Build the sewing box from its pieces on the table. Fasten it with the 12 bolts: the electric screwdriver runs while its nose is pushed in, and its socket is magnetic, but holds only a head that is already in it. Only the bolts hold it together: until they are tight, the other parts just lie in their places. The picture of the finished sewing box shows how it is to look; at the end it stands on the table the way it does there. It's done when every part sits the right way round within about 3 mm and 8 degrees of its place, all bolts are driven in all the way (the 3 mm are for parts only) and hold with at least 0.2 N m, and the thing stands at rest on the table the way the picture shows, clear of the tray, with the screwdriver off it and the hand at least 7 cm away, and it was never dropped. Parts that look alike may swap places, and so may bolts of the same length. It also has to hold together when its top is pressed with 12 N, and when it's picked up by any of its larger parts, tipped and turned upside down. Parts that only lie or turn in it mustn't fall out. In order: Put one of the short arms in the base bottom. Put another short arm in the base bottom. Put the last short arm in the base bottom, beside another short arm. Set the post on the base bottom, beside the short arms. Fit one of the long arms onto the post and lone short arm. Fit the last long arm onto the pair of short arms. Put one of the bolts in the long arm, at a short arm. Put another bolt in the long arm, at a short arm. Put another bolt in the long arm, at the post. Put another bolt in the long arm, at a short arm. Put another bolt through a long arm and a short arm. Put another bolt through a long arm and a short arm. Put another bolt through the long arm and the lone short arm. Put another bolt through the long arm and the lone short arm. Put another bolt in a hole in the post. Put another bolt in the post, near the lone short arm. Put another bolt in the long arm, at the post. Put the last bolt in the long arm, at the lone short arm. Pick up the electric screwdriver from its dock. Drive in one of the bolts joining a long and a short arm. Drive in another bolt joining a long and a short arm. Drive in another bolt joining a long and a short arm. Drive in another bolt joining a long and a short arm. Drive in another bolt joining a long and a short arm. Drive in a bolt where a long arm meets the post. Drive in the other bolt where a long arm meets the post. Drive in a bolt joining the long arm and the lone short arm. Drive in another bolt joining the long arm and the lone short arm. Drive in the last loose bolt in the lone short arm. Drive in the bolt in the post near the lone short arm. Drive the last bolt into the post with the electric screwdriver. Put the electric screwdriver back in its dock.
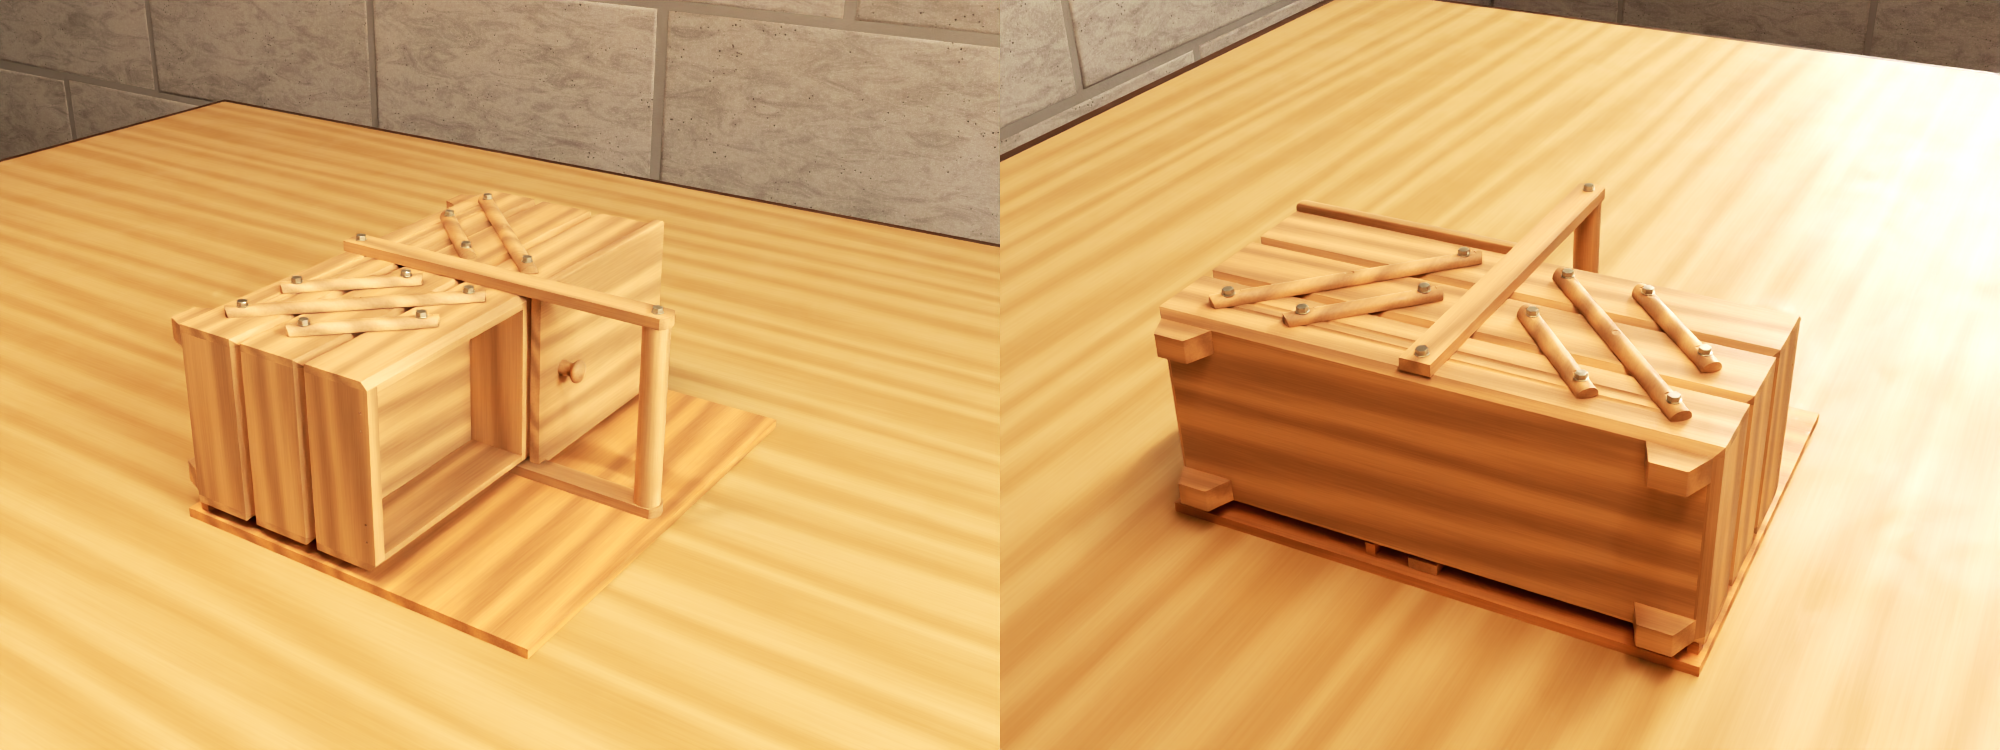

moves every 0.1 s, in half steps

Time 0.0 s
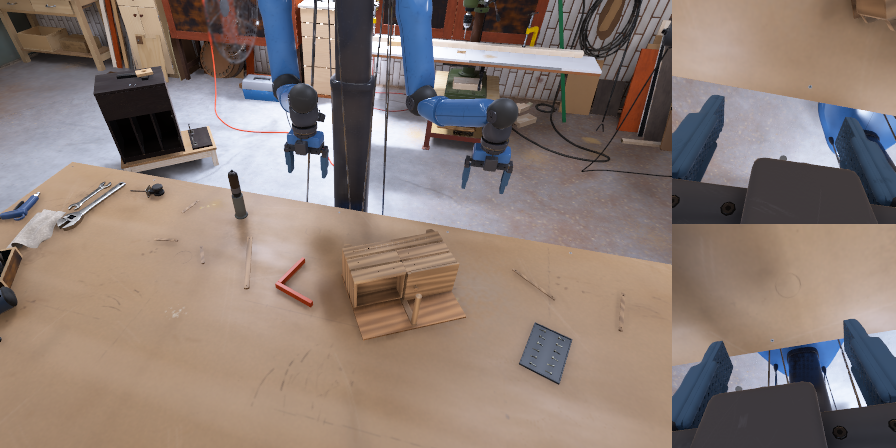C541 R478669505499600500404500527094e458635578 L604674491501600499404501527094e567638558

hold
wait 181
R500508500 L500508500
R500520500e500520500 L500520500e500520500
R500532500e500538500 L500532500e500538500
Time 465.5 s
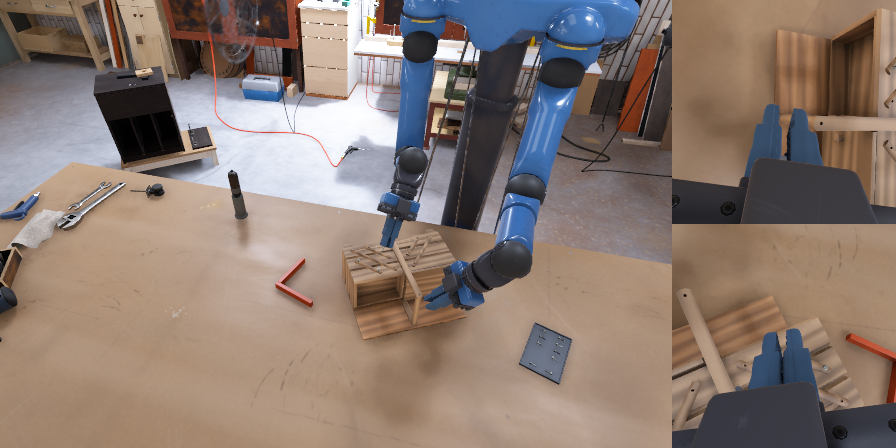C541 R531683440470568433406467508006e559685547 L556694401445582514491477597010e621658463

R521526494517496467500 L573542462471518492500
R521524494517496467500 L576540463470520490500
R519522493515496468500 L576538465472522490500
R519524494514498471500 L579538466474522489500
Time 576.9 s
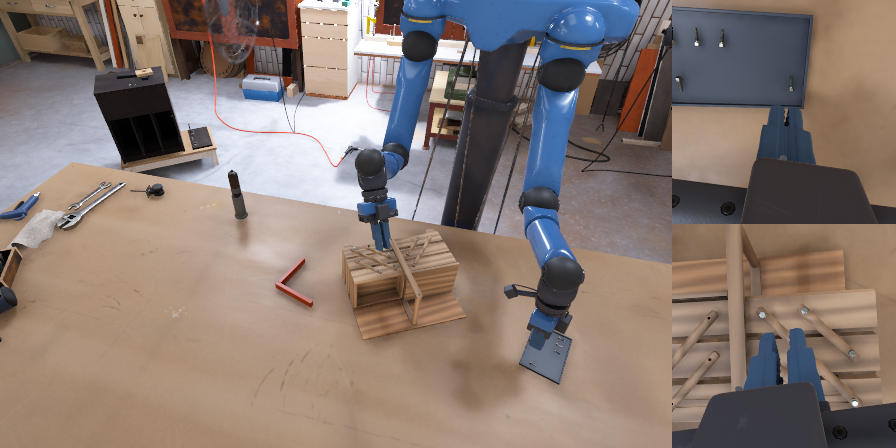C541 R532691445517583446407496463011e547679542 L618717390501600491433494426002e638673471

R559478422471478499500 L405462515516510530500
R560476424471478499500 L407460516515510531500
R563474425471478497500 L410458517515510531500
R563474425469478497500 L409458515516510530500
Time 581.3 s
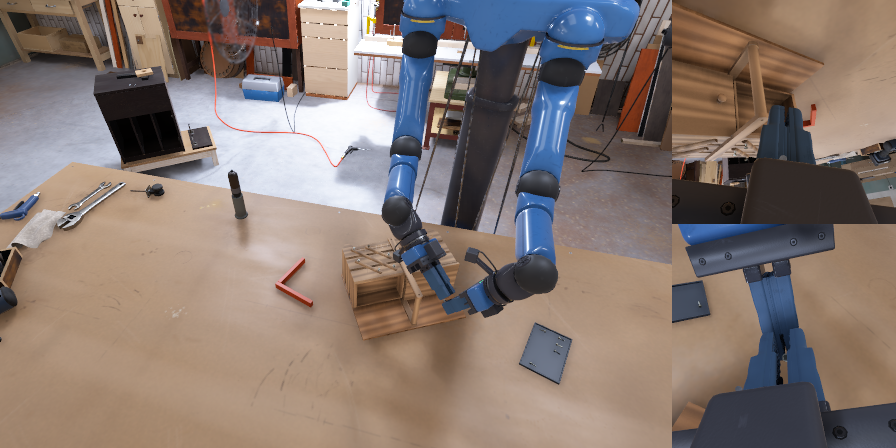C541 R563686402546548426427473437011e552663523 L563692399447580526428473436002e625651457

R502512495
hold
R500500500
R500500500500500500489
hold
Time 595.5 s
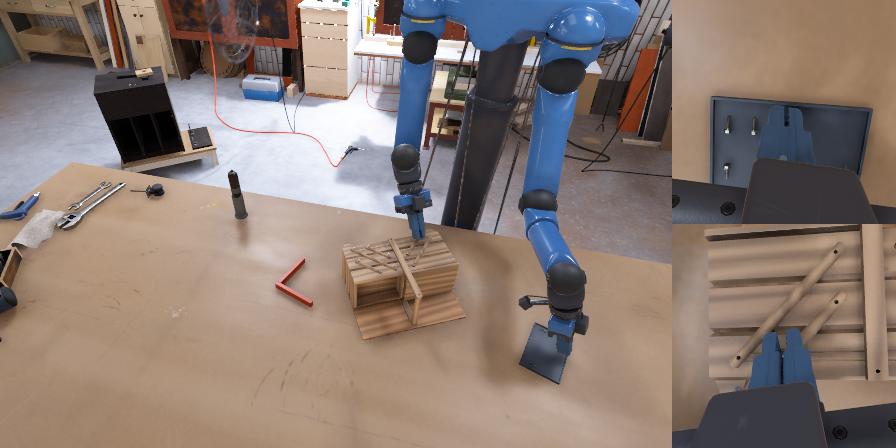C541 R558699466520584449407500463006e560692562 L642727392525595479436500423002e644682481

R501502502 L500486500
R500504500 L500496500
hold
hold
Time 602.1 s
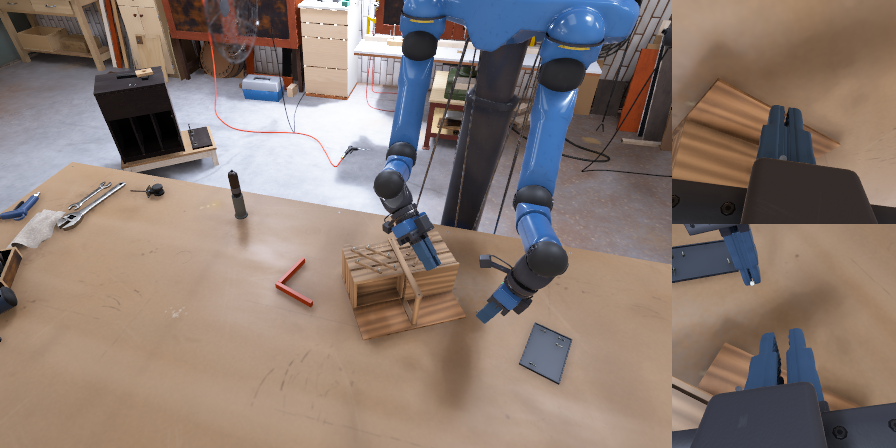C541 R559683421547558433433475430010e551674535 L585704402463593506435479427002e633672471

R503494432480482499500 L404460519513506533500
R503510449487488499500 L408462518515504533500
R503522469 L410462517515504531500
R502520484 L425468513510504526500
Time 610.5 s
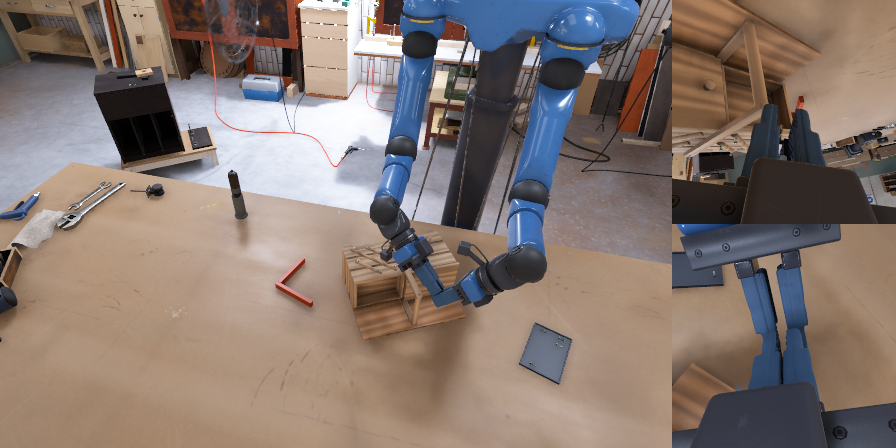C541 R560689408552552433438469428006e549664525 L559694406438576520439469427017e626665466

hold
hold
R500494504 L506494498
R498486512503500501500 L518484491
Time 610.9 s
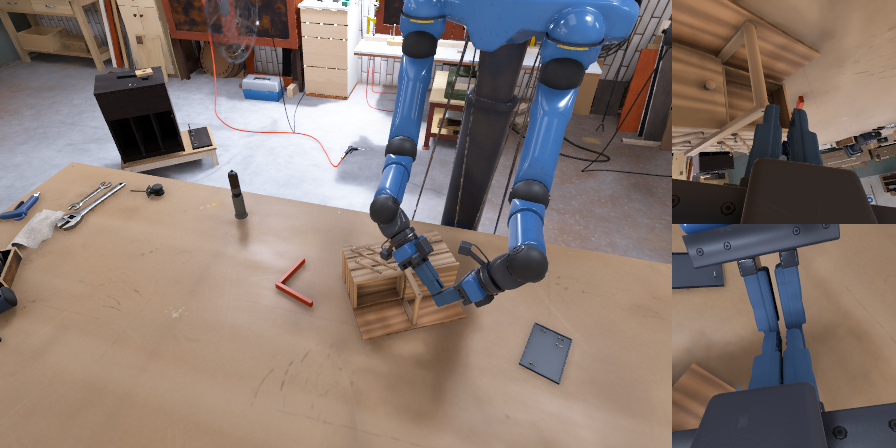C541 R559688409552552433438469428006e549664525 L560693406438576520439469427010e627664466

R495486526507504501500 L537482485499498496500
R490494545513508501500 L563494485495496487500
R487502565522512502500 L583510486491492478505
R485506580527514502500 L592530489490490470500
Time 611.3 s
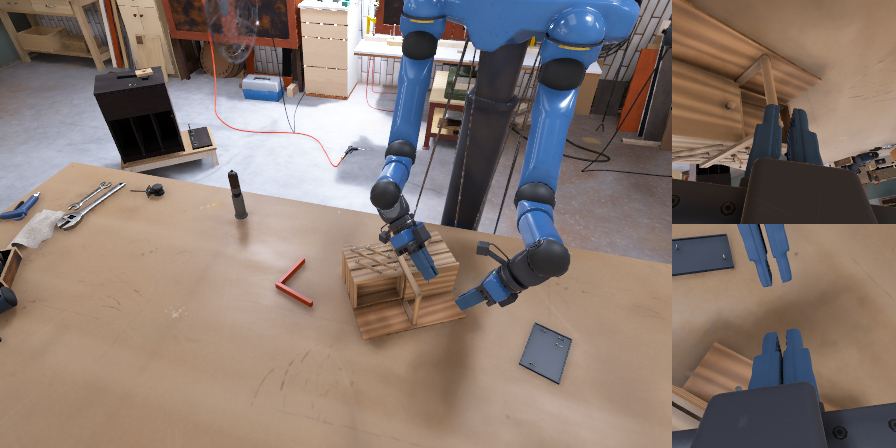C541 R557687420547561436433477429006e550671531 L575694402447584513439473425010e631666466

R484508588529516501500 L595542490488490466500
R485510590531516503500 L598548491488490466500
R486510588531516503500 L598546491488490466505
R486510588531516503500 L600544492488490464497
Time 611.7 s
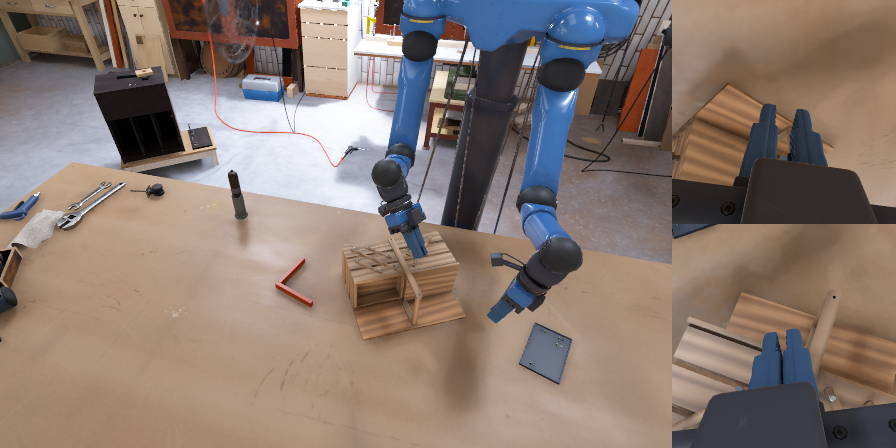C541 R553689440538575446424491435006e551679540 L596704400470595502439482423015e636672470

R485512581529514503500 L601544494488490464500
R487518565522510502500 L603546493488490464500
R492524544515506500500 L605546492488490464500
R496528521509504501500 L604544491488488464500
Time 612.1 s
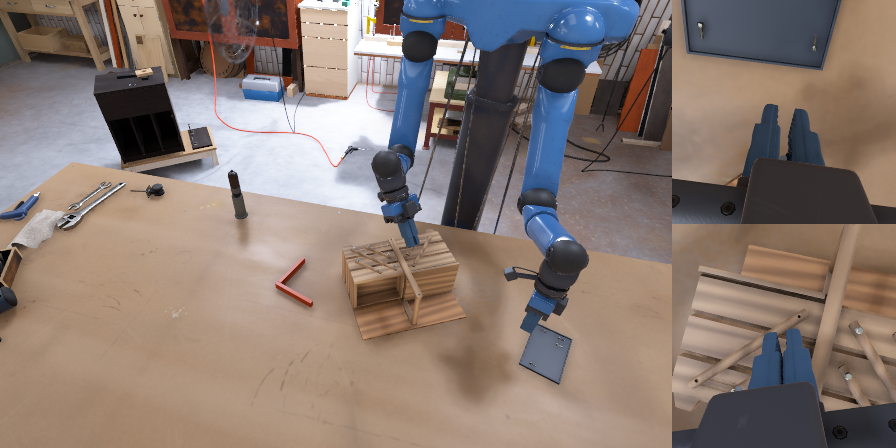C541 R551693453533583455420499440006e552683545 L619713399496600492442491419012e640678476

R498526505 L604542491488488464500
R500514500 L603540493488490464500
L595540496489490468500
L577538497491492473500
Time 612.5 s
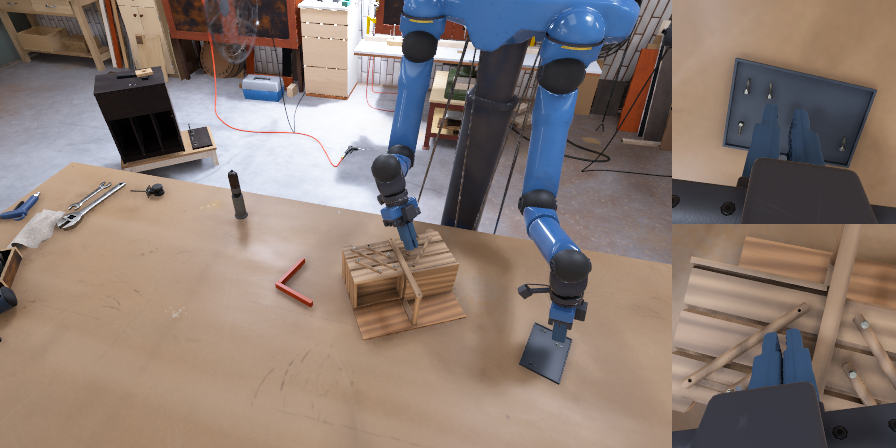C541 R551696453533583456420499440006e552684546 L641722398521597485448498415012e644683482

L553538498494496479500
L527536498496498489500
L510530498
L502516499
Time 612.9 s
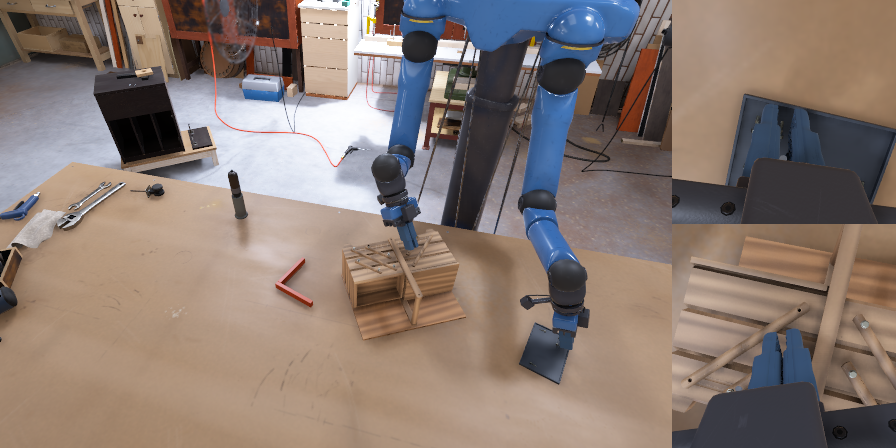C541 R551696453533583456420499440006e552684546 L646729397528595483449500414012e645685484

hold
hold
hold
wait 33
R500500500 L500502500
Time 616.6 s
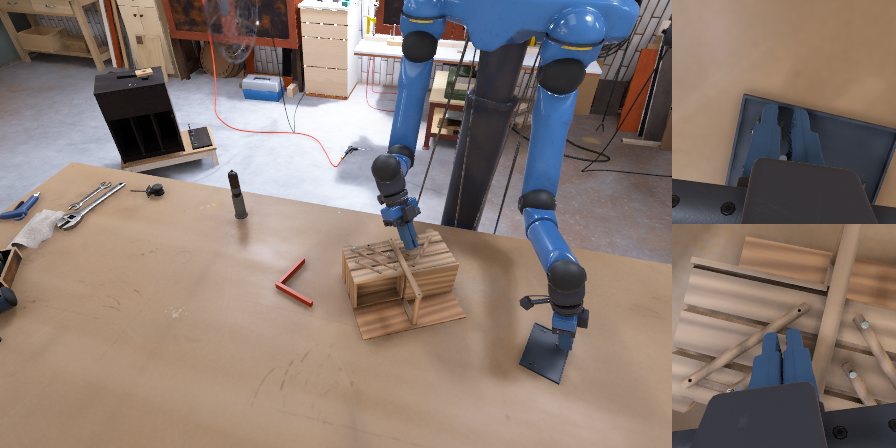C541 R551696453533583456420499440006e552684546 L646729397528595483449500414012e645685484

R500504500 L499508498
R501508502 L499514498
R501508502 L499512498
R501504502 L500508500
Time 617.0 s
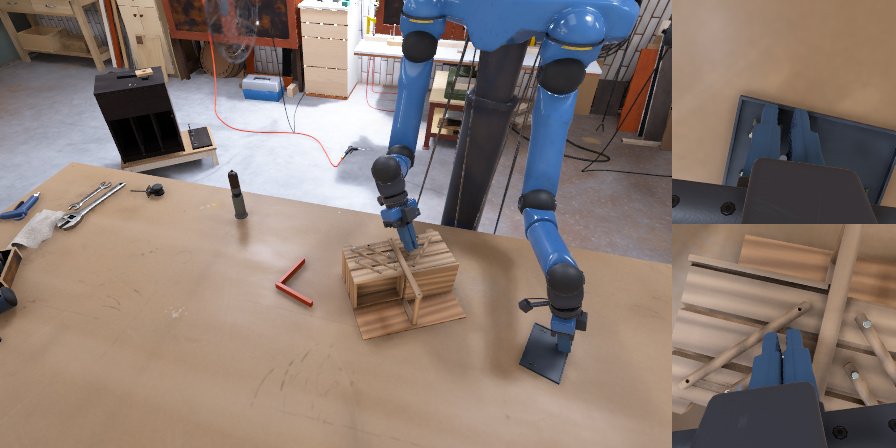C541 R551698453533583455420499440006e552684547 L646732397528595483449500414012e645685484

R501504502
R501504502 L501500502
R500504500
R500502500
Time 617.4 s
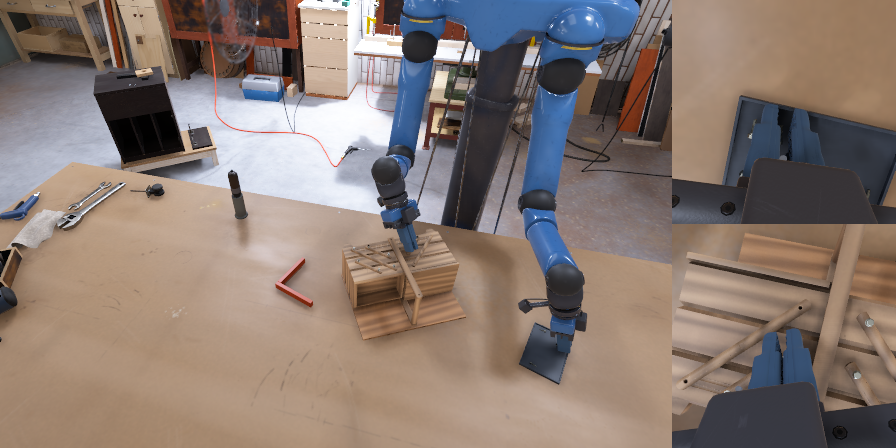C541 R551699453533583456420499440006e553684547 L646732397528595483449500414012e645685485

hold
R500500500 L500500500499500498488
hold
L500500500500500500500
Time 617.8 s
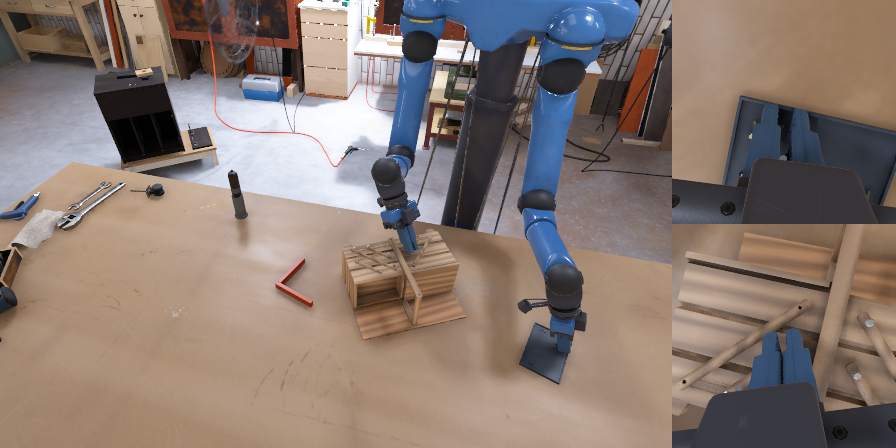C541 R551699453533583456420499440006e553684548 L646732397529594483449500414005e645685485

hold
hold
hold
hold
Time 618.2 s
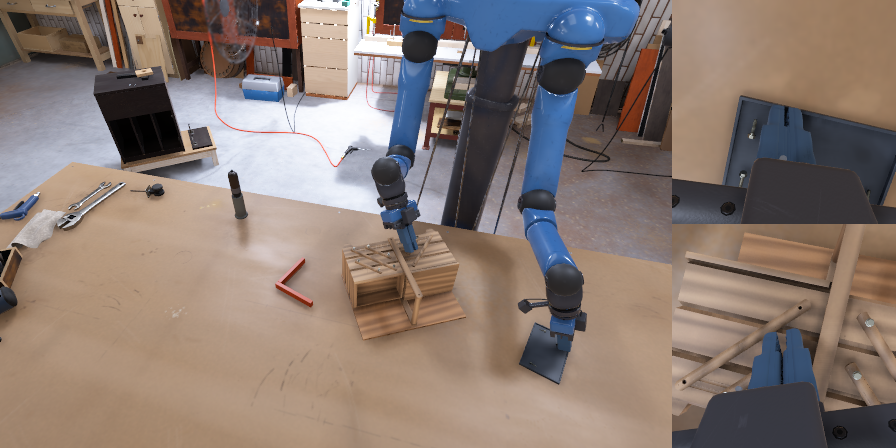C541 R551699453533583456420499440006e553684547 L646732397528594483449500414002e645685485

hold
hold
hold
hold
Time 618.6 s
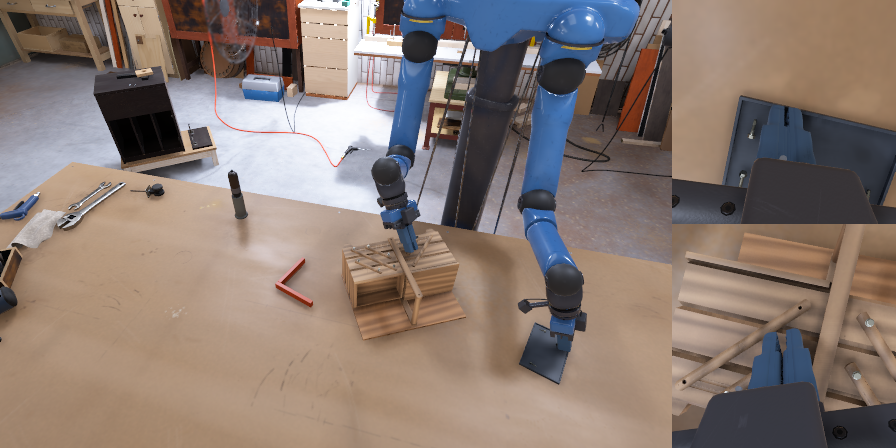C541 R551699453533583455420499440006e553684547 L646732397528594483449500414002e645685485

hold
hold
hold
L500494500
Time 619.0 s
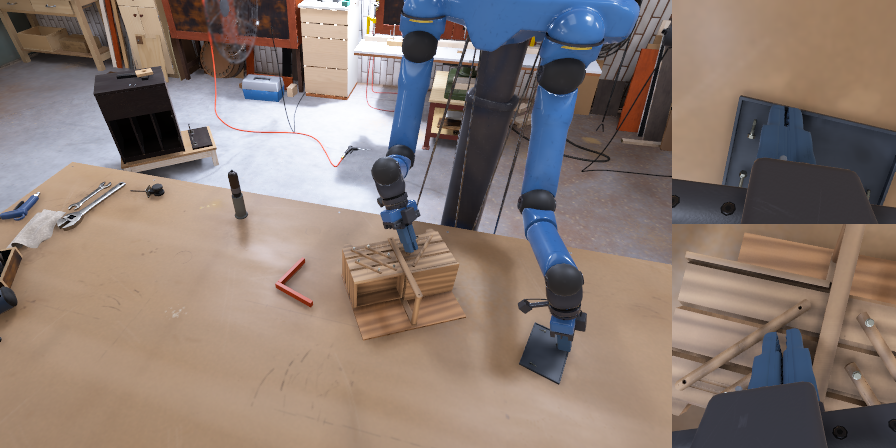C541 R551699453533583455420499440006e553684547 L646732397528594483449500414002e645685485

R501502502 L500480500
L500468500
R500502500 L502466499
R500502500 L502474499
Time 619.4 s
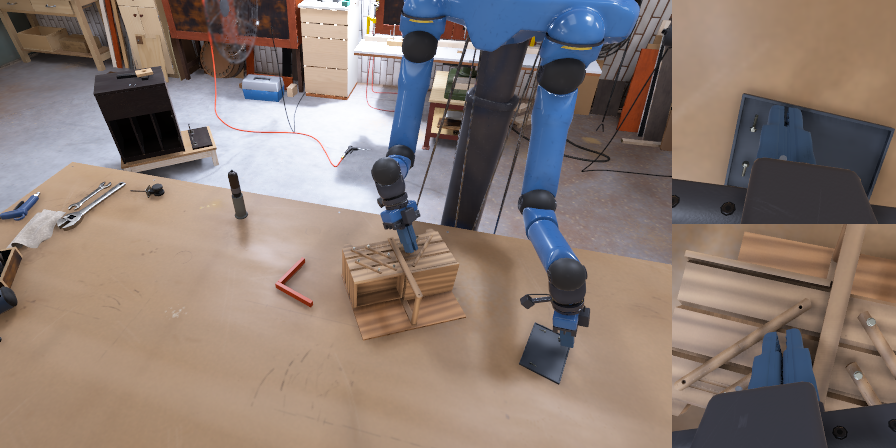C541 R551699453533583456420499440006e553684548 L646727397528594483449500414002e645684484

R500502500 L500486500
R498502501
R498504501
R500504500
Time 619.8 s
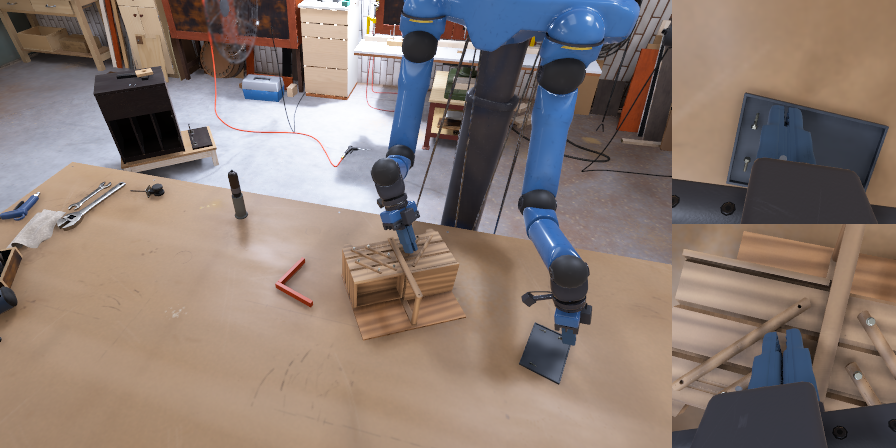C541 R551700453533583455420499440006e553685548 L646725397528594483449500414002e645684484

hold
hold
hold
hold
